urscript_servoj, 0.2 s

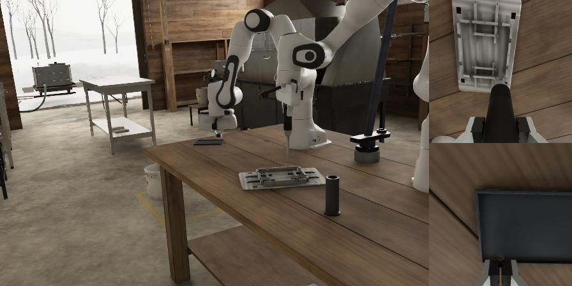R joints -57 21 4 147 -6 13 79, 332 -707 37, 0 0 -100, 80 -60 0, 2. L joints 27 -2 26 135 -2 44 35, 366 -46 248, 6 -2 -100, -34 -94 0, 31. Camera 1280 1202 523, -42 -87 -24, -89 45 -6
servoj([-1.0030, 0.3609, 0.0737, 2.5587, -0.1045, 0.2229, 1.3871]) # right
rq_move(249) # right
servoj([0.4745, -0.0335, 0.4579, 2.3531, -0.0306, 0.7652, 0.6060]) # left
rq_move(155) # left

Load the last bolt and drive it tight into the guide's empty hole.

servoj([-1.1503, 0.2923, 0.2411, 2.5935, -0.0207, 0.3015, 1.3039]) # right
rq_move(254) # right
servoj([0.4895, 0.0551, 0.4750, 2.1957, -0.0817, 0.8454, 0.6677]) # left
rq_move(254) # left
